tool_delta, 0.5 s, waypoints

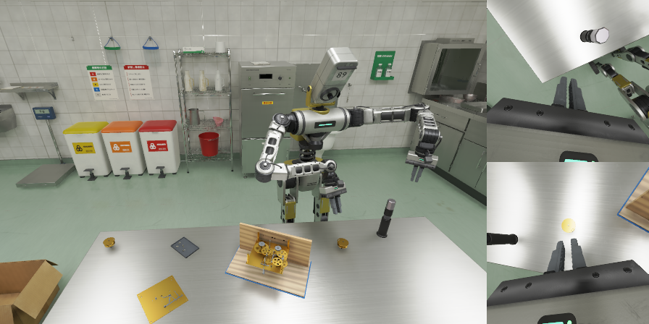R 422 717 946, 21 89 -41, -92 3 -39, 14. L 783 595 1023, -1 100 0, -82 -1 58, 7. Base. Camera 1650, 0 44 90, 100 0 0

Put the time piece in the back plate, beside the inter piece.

R484517579522525465500 L500500500500500500502 B500500500
